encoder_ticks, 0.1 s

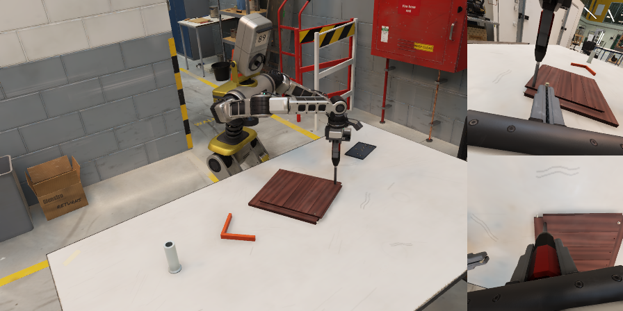R joints 112 19 -116 64 -63 83 23, 553 -138 177, -1 0 -100, 27 -96 0, 32. L joints 45 40 -59 96 -53 31 -71, 490 6 122, 25 -96 -14, -97 -25 0, 2. Torso joints 319. Base. Camera 1095 -1466 982, -55 68 -49, 81 58 -11
3319,2268,728,2781,1328,2997,2307,32,2560,2504,1381,3144,1449,2398,1236,2,319,0,0,2048

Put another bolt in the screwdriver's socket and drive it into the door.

3314,2269,726,2784,1325,2991,2309,0,2561,2504,1380,3143,1448,2399,1236,0,319,0,0,2048
